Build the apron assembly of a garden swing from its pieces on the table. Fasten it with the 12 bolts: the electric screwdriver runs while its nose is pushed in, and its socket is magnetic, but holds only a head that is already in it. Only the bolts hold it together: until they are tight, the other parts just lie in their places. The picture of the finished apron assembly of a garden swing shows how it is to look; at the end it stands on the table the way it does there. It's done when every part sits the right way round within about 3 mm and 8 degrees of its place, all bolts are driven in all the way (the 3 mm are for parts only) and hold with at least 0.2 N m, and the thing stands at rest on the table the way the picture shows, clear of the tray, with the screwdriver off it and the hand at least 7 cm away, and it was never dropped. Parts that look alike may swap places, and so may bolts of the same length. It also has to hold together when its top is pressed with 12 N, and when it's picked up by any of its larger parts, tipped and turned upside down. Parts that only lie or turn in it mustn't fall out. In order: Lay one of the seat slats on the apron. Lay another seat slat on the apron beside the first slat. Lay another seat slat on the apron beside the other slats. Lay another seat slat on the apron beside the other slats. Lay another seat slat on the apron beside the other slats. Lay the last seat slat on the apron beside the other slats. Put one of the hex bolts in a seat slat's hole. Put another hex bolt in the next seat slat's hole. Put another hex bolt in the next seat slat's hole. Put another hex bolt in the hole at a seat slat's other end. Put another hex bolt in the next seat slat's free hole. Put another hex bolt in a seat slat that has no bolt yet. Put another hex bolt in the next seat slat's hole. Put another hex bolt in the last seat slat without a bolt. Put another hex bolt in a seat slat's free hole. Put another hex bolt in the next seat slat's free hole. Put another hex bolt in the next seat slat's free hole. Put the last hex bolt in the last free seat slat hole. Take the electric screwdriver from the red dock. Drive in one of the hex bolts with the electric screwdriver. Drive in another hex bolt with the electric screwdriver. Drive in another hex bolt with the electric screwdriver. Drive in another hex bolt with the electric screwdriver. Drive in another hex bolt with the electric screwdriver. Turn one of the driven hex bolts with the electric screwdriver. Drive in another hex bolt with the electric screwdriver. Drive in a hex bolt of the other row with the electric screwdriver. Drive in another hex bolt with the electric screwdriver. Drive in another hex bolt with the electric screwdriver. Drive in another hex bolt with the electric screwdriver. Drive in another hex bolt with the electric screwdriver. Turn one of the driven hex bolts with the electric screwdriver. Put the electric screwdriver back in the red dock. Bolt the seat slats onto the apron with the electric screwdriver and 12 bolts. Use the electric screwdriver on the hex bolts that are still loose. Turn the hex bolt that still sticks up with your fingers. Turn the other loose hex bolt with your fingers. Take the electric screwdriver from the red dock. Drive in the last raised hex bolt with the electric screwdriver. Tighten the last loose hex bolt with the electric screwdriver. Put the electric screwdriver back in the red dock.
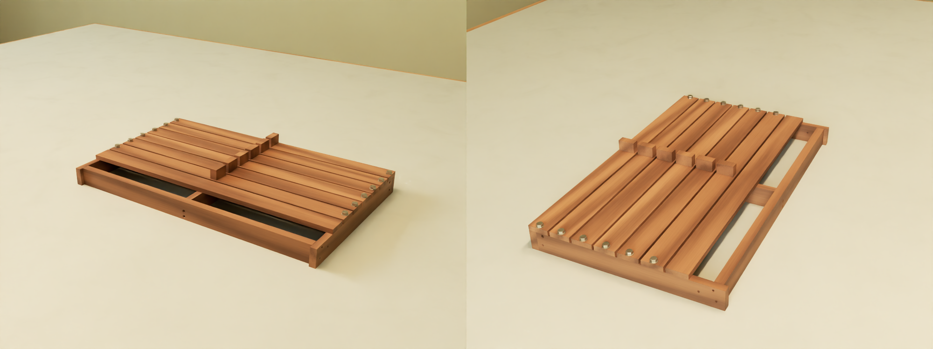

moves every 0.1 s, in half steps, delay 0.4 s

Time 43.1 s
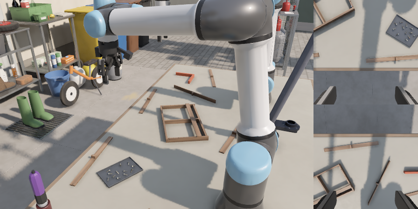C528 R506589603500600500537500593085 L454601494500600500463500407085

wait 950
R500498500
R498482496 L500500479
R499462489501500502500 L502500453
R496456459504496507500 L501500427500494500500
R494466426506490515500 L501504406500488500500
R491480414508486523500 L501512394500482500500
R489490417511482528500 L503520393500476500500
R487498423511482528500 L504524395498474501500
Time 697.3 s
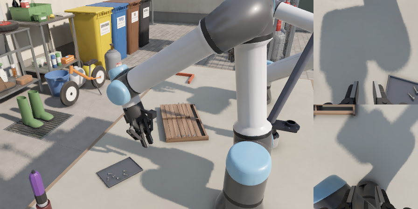C528 R595610583501600500491500600030 L488652456540588474445500416022

L466506475491474475500
L466506475493474474500
L466504475495472473500
L468506474495472473500
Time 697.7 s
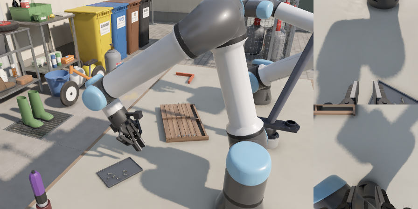C528 R595610583500600500491500600030 L481652451559577476463500407022

L468512474495474473500
L468524474497474474500
L469534473500476475500
L479544482500486484500
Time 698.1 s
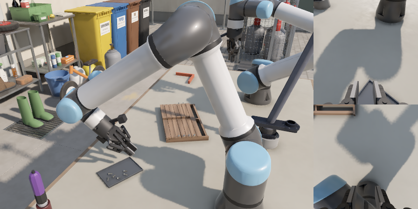C528 R595610583500600500491500600030 L474653446576563487483500401022

L492546493501494493500
L498530501
R500500500
hold
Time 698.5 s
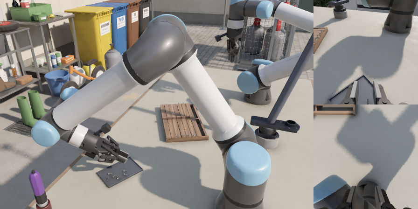C528 R595610583500600500491500600030 L467658440588548501501500400022

L500500500
hold
hold
hold
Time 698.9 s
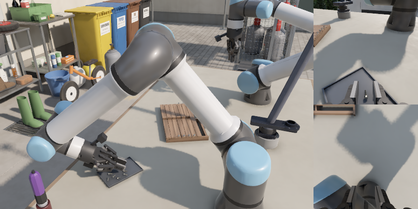C528 R595610583501600500491500600030 L466664440589546502502500400022

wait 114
L500500500500500500487
L500504500
L499510498
L501512497
L502512499
L500512500
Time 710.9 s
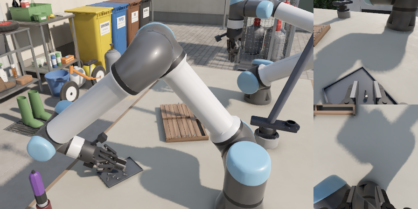C528 R595610583501600500491500600030 L466664440588547502502500400022

hold
L498504501
L499504503
L500504504
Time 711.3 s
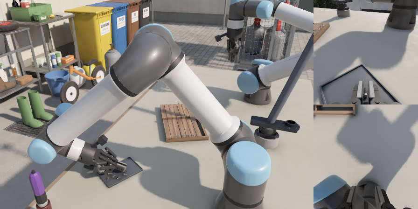C528 R595610583501600500491500600030 L466667440588547502502500400009

L500502504
L500502504
hold
hold
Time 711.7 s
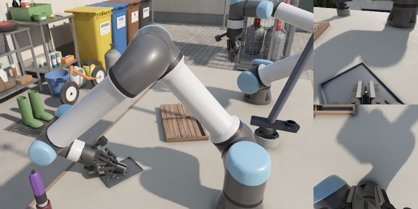C528 R595610583501600500491500600030 L466667440588547502502500400009

hold
hold
hold
hold
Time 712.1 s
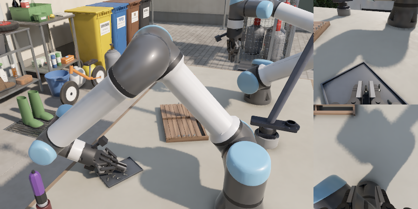C528 R595610583501600500491500600030 L466668441588547502502500400009

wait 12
L501502502
L501504502
L500504500
L500502500
L500504500
L500502500500500500495
hold
L500502500500500500494
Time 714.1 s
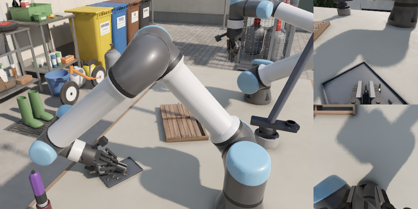C528 R595610583501600500491500600030 L466668441588547502502500400009

hold
hold
hold
hold
hold
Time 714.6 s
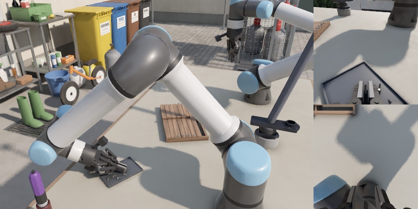C528 R595610583501600500491500600030 L466668441589546502502500400006

hold
hold
hold
hold
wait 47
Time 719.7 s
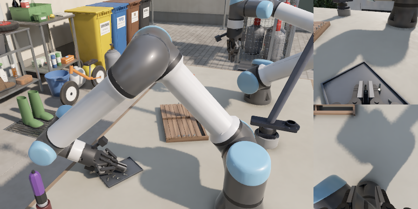C528 R595610583501600500491500600030 L466668441589546502502500400006

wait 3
L500494500
L501470502499500503500
L506450506498504505500
L515446515501514513500
L525456521502522520500
L529470523502526524500
L531484524502528524500
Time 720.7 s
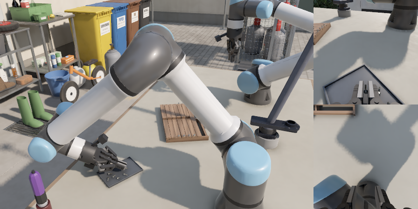C528 R595610583501600500491500600030 L467662442588548501501500400006

L534488525504528523500
L534488525506528524500
L531490524507526526500
L530492525509526525500
